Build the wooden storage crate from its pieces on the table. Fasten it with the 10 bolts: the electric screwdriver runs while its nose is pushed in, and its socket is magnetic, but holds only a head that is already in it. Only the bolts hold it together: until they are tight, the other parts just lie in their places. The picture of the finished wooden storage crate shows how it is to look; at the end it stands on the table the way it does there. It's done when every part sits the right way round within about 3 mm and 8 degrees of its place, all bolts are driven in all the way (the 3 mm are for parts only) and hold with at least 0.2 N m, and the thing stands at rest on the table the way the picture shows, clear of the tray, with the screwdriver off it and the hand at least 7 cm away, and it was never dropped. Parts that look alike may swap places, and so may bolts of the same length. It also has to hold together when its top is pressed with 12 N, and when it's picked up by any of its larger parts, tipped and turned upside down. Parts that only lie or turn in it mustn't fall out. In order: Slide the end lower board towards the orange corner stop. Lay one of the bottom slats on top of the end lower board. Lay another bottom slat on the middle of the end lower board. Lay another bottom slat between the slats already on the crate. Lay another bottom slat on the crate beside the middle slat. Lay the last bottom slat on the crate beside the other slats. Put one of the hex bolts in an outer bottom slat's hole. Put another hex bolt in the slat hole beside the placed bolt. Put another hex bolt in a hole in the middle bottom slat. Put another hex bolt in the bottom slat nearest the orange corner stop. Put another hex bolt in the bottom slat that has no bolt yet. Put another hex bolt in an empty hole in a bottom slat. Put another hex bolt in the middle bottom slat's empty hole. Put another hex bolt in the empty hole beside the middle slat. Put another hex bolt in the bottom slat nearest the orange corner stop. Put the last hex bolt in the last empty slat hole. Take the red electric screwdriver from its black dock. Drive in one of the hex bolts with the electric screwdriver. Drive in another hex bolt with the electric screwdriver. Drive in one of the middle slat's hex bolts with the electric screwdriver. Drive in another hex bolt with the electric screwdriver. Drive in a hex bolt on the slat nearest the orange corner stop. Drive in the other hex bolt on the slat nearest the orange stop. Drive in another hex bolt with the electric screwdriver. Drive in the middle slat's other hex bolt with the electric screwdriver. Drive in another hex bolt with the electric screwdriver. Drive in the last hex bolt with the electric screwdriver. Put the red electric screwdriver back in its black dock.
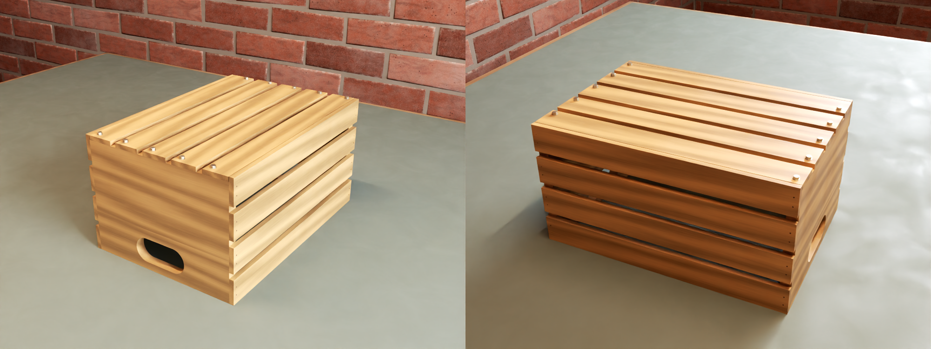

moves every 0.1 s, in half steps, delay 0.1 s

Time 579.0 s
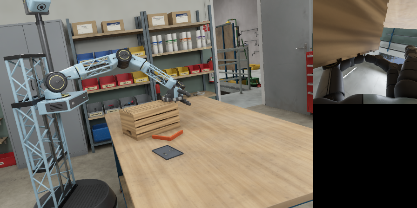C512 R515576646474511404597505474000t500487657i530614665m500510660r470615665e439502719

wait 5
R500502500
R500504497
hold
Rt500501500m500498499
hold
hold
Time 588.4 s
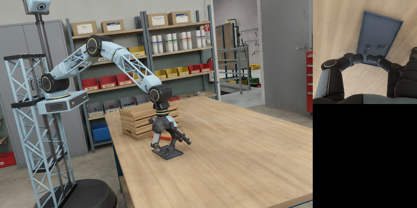C512 R498613530497600498578503563006t500484658i530625657m500514660r470624657e427480595

R500514500500496500500
R500516500500496500500
R500514500500494500500
R499512502
R499508502500498500500
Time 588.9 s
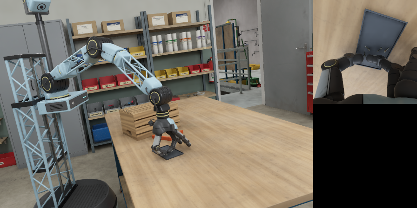C512 R498616530497600498575503566006t500484658i530625657m500514660r470624657e428482595

R500504500
hold
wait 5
Rt500502500m500497500
Rt500504500m500495500
Rt500504500m500495500
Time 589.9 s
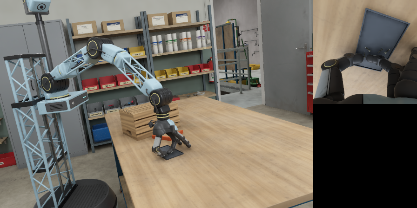C512 R498618530497600498575503567004t500485658i530625657m500512660r470624657e428483594

Rt500504500m500495500
Rt500499500m500499499
Rt500500499i500497503m500498498r500497503
Ri500494505r500494505
Rt500502499i500493506m500498499r500493506
